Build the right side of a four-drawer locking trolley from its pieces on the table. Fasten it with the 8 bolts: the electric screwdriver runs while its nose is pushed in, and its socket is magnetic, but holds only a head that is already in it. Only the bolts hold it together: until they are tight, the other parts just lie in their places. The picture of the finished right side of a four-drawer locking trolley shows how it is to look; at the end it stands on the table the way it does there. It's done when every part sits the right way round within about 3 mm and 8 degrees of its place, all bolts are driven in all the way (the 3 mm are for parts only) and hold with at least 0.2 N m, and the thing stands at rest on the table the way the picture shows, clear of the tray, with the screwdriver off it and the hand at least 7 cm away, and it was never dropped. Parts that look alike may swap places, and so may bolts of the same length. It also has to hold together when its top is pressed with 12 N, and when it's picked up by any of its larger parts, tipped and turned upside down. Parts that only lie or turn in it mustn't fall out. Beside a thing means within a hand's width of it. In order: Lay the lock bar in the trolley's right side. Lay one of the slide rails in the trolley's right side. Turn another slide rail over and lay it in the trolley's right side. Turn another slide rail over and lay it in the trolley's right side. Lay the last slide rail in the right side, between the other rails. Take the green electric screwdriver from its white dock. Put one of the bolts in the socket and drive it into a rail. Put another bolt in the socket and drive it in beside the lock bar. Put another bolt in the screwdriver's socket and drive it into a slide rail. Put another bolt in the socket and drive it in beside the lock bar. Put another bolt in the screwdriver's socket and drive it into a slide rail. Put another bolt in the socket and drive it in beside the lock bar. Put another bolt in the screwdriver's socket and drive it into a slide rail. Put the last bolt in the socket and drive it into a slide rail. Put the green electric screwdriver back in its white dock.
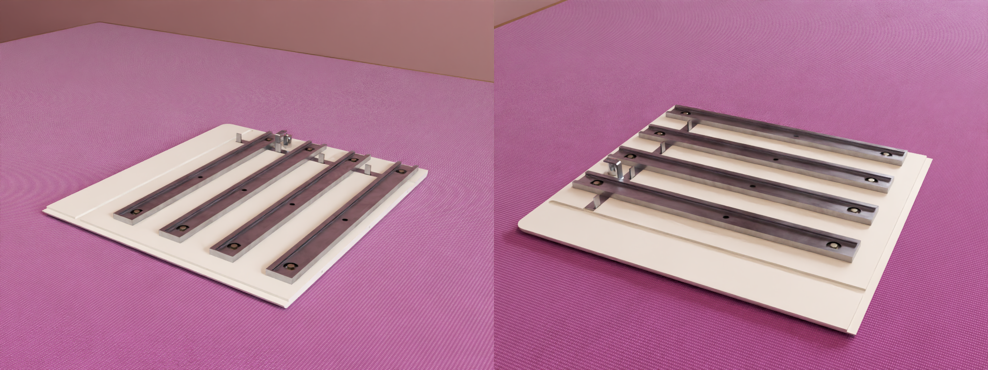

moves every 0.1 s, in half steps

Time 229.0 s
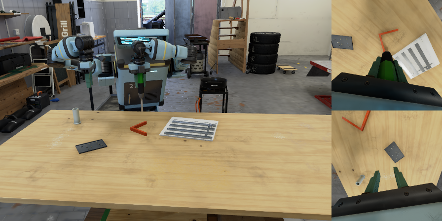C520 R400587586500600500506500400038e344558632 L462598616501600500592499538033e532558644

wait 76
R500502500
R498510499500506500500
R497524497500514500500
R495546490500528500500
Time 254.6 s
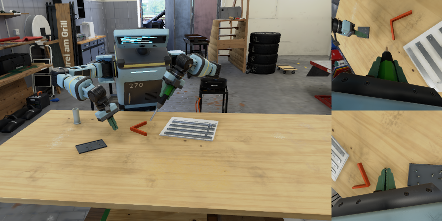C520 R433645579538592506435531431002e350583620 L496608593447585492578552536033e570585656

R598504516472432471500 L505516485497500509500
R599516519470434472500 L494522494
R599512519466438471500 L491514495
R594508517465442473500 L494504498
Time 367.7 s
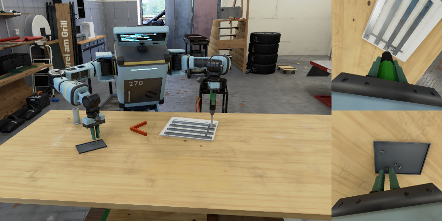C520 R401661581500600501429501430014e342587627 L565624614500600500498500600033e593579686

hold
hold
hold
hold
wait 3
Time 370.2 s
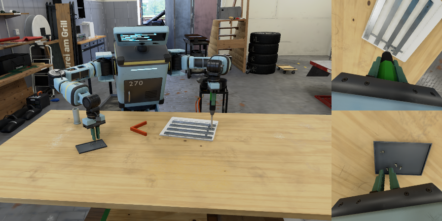C520 R402662581500600501429501430014e342587626 L565625614500600500498500600033e593579686

R504520495 L500510500
R503520497 L500506500
R500514500 L499502502
R499510502
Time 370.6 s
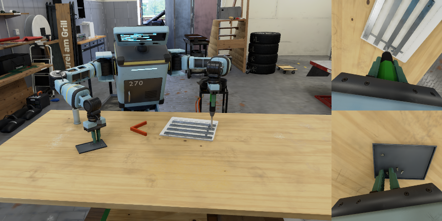C520 R402666580500600501429501430014e343589625 L565626614500600500498500600033e593580686

hold
R502502501
R502500501498500499486
R500500500
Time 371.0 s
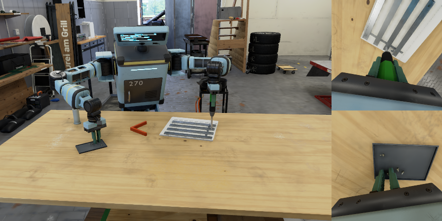C520 R402666580500600501429501430008e343589626 L565626614500600499498501600033e594580686

L500498500
hold
hold
R503498499
R504498495
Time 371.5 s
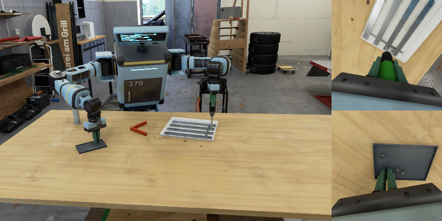C520 R402666580500600500429500430006e343589626 L565626614500600500498500600033e593580686

R509498493
R512498490
R512500490
R507502492500500500514
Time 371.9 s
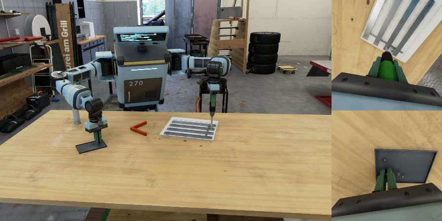C520 R405666578500600500429500430006e346589624 L565626614500600500498500600033e593580686

R503502497500500500507
hold
hold
hold
R499494502
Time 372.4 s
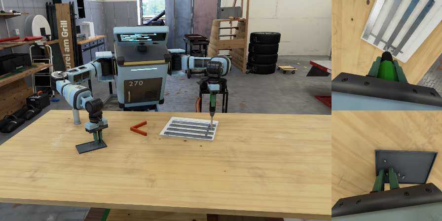C520 R405666578500600500429500430013e346590623 L565626614500600500498500600033e593580686

R497486503
R494480506
R488478510500500500503
R487480512
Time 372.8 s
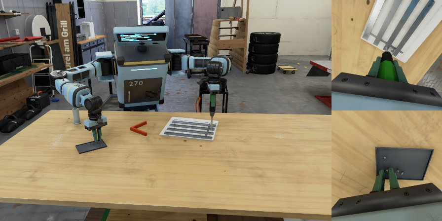C520 R404662579500600500429500430014e344588625 L565626614500600500498500600033e593580686

R490486511
R494492506502500501496
hold
hold
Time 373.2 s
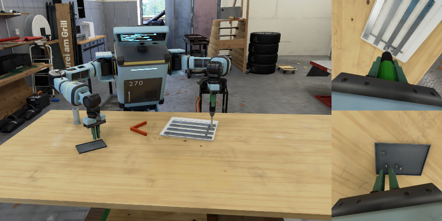C520 R402660580500600501429501430012e342587626 L565626614500600499498501600033e593580686

hold
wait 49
L500500500
R500504500498498499500 L500504500
R498510499 L500510500
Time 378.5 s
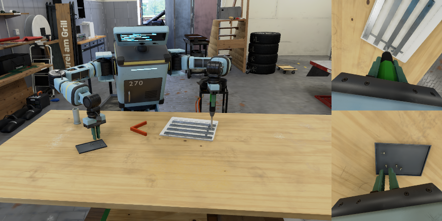C520 R402661580500600500429500429012e342588626 L565626614500600500498500600033e593580686

R497518501500498500500 L498514499
R500522500 L498514499
R503520499 L500512500
R502516501 L500512500
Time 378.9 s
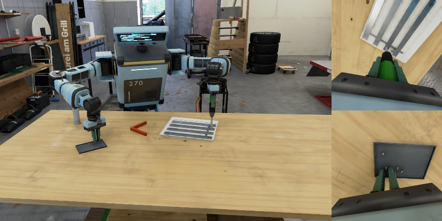C520 R402665581500600500430501429012e343589626 L564628614500600500498500600033e593581686

R502510501
R500506500 L500514500
hold
L500514500
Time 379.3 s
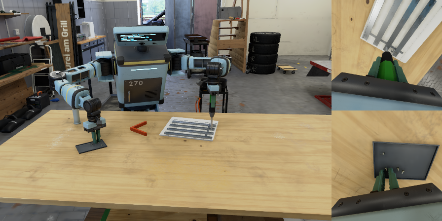C520 R402666581500600500430500429012e343590626 L564628614500600500497500600033e593581686

L500516500
hold
L500516500
hold
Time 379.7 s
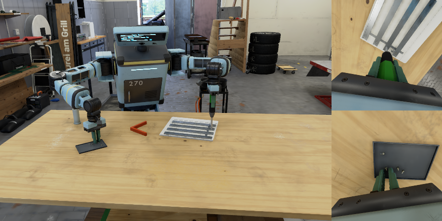C520 R402666581500600500430500429012e343590626 L564628614500600500497500600033e593581686

L500516500
hold
L500516500
hold
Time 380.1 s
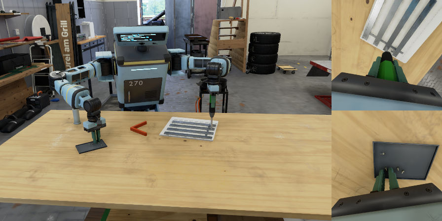C520 R402666581500600500430500429012e343590626 L564628614500600500497500600033e593581686

hold
hold
hold
hold
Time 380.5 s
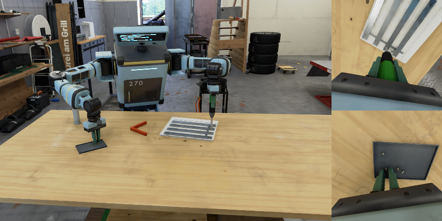C520 R402666581500600500430500429012e343590626 L564628614500600500497500600033e593581686

hold
hold
hold
hold
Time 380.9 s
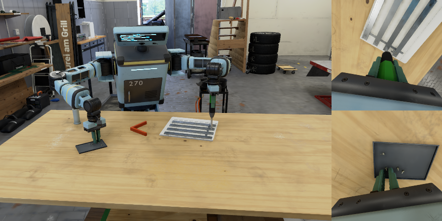C520 R402666581500600500430500429012e343590626 L564628614500600500497500600033e593581686

hold
hold
hold
hold
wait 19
